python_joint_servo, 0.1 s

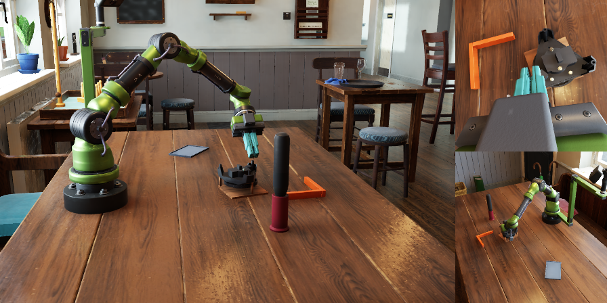R joints -35 45 -8 81 -65 93 104, 454 100 102, 8 -71 -70, -100 -8 -4, 6. Camera 201 -1313 489, 12 96 -26, 99 -12 0
arm.servo_j([-0.616, 0.788, -0.133, 1.418, -1.127, 1.615, 1.817])
arm.gripper.move(0.006)

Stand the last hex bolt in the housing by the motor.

arm.servo_j([-0.660, 0.832, -0.166, 1.394, -1.177, 1.671, 1.816])
arm.gripper.move(0.004)
